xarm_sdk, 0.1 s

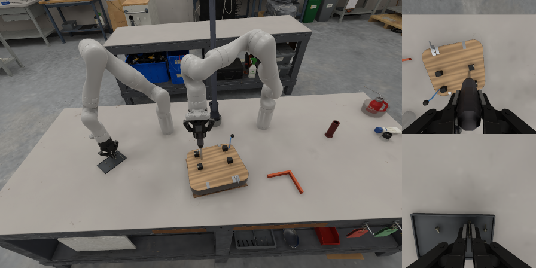R 279 -643 29, 0 0 -100, -77 63 0, 5. L 427 -97 318, 2 0 -100, 0 -100 0, 30. Camera 1043 -77 929, -71 -2 -71, 2 100 -5
right.set_servo_cartesian([278.8, -643.0, 29.1, 179.8, 0.0, -129.4])
right.set_gripper_position(54)
left.set_servo_cartesian([427.2, -97.1, 318.3, -179.8, -0.9, 0.1])
left.set_gripper_position(303)

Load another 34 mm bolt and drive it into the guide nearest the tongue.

right.set_servo_cartesian([276.8, -644.7, 27.6, 179.9, 0.0, -129.4])
right.set_gripper_position(77)
left.set_servo_cartesian([427.3, -98.0, 318.3, -179.8, -0.9, 0.1])
left.set_gripper_position(195)
